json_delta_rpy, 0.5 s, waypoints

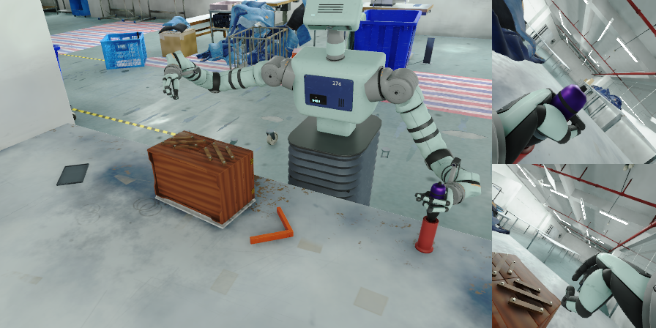R 500 -425 318, 47 41 -78, 80 17 57, 5, tips 15 27 90, 15 52 91, 6 36 62. L 507 395 167, 50 -86 9, -87 -50 4, 0, tips 11 -38 97, 17 -27 98, 5 -37 69. Base. Camera 1433 442 750, -74 -46 -49, -51 86 -4

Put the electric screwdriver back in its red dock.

{"right": {"position": {"x": -0.6, "y": -1.1, "z": -0.3}, "grip": 0.05, "thumb": {"thumb_x": 0.6, "thumb_y": 0.0, "thumb_z": 0.4}, "index": {"index_x": -0.3, "index_y": -0.8, "index_z": 0.2}, "middle": {"middle_x": 0.0, "middle_y": 0.5, "middle_z": 0.0}}, "left": {"position": {"x": 1.4, "y": -0.9, "z": -2.8}, "rotation": {"roll": 0.1, "pitch": 0.0, "yaw": 0.0}, "thumb": {"thumb_x": 14.1, "thumb_y": -13.8, "thumb_z": -6.3}, "index": {"index_x": 4.0, "index_y": 19.2, "index_z": -15.2}, "middle": {"middle_x": 0.2, "middle_y": 0.4, "middle_z": -6.7}}, "base": {"forward": 0.2, "left": 0.8, "turn_left": 0.0}}
